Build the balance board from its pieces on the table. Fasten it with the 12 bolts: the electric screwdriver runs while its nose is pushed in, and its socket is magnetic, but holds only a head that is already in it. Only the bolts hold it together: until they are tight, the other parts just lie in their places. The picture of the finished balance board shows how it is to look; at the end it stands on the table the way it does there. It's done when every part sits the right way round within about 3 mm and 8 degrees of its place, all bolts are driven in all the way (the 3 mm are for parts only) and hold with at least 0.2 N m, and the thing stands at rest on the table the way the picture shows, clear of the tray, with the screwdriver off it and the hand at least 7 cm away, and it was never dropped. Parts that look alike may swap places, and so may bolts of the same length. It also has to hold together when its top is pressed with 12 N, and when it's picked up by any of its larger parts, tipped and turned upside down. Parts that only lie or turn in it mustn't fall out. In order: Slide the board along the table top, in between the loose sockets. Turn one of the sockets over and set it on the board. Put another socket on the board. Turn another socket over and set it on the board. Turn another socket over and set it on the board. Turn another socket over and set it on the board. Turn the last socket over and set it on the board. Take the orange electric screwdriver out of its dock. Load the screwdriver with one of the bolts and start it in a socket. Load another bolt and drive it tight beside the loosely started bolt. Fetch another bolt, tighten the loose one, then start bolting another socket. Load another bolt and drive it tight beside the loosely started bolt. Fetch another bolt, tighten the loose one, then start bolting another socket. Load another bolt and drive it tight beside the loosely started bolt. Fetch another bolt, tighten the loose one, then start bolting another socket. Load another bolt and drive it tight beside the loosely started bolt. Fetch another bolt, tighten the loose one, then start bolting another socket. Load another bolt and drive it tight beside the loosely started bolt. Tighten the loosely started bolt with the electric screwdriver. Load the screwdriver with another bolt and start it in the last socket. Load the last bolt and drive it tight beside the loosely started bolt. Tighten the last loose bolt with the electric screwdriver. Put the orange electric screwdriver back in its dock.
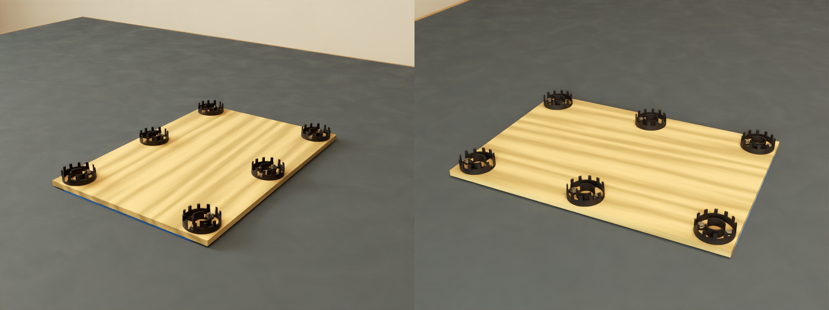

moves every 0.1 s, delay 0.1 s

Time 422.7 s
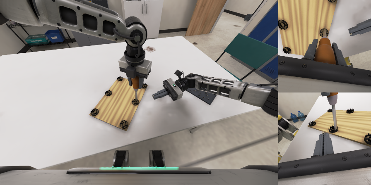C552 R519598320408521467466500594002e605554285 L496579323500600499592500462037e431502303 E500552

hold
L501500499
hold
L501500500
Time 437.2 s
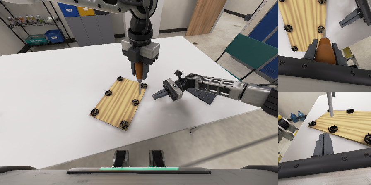C552 R519598320408521467466500594002e605554285 L504562322499600498579500438037e438497302 E500552

L532492495500526500500
L527495497500520500500
L517498499500512499500
L509500500500506499500
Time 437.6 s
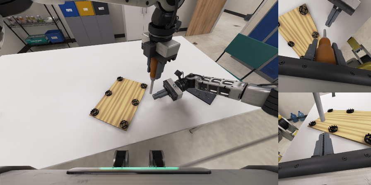C552 R518598320408521467466500594002e605554285 L516560320499600499552499415037e448498303 E500552

L504500500
hold
L501499499
L501500499
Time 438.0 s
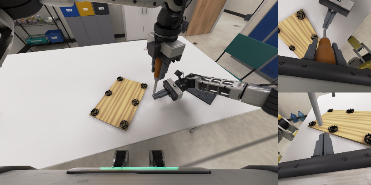C552 R519598320408521467466500594002e605554285 L518560320499600499549499413037e449499303 E500552

hold
hold
L500499500
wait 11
L500502500
L500505500501501501500
